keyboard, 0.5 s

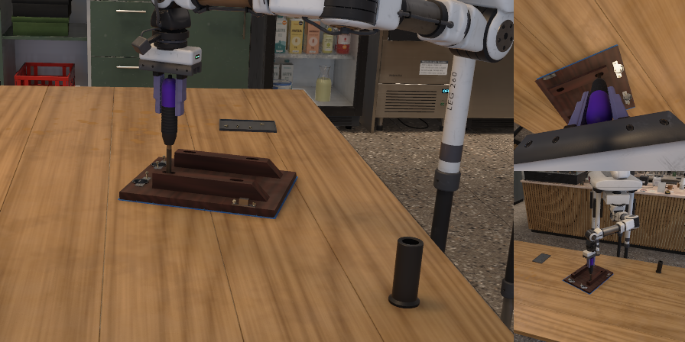R -150 410 1615, 0 100 0, -94 0 35, 31. Base. Camera 591, 1 31 95, 100 -5 0

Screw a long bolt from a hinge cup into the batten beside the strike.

> f2 x31
